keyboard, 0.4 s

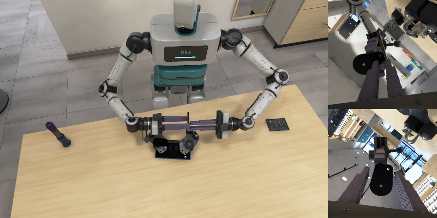R 101 903 507, 100 0 4, -4 50 86, 58. L 130 912 493, -100 0 -4, 2 78 -62, 14. Base. Camera 1114, -1 84 54, 100 1 0

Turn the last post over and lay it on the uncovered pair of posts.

R> x40 L> x13
